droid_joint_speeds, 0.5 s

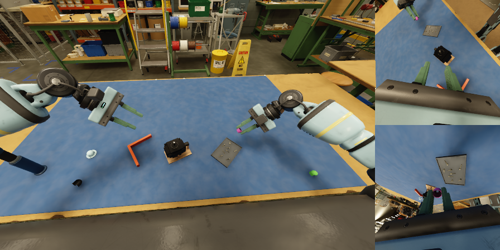R joints 72 56 -53 88 -73 75 66, 512 -279 891, 0 66 -75, -73 -51 -45, 20. L joints 102 56 -77 106 -64 64 -93, 483 157 1017, -1 -69 -72, -70 52 -49, 38. Torso joints 440. Base. Head -4 50. Camera 172 -5 1347, 64 -5 -77, -7 -100 0

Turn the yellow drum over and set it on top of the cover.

[-0.21, -0.36, 0.28, -0.14, 0.50, -0.16, -1.02, 1.00, -0.51, -0.36, 0.16, -0.34, 0.53, -0.52, 0.11, 0.66, 0.003, 0.000, 0.000, 0.000, 0.00, 0.00]
